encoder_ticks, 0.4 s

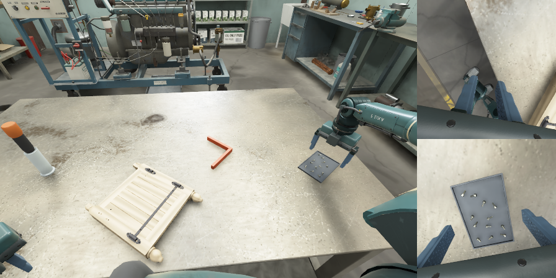R joints 62 69 -79 52 -88 72 54, 429 -623 61, 0 0 -100, -95 -30 0, 108. L joints 93 72 -115 122 -101 71 91, 352 310 106, -1 -1 -100, 64 -77 0, 30. Torso joints 404. Base. Head -20 41. Camera 108 -29 580, 71 -26 -66, -34 -94 0
2753,2835,1148,2636,1043,2867,2660,108,3104,2870,743,3432,904,2857,3081,30,404,0,0,2048,1820,2515

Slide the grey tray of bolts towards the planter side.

2709,2804,1143,2614,1054,2817,2658,108,3104,2870,743,3432,904,2858,3081,30,404,0,0,2048,1820,2515
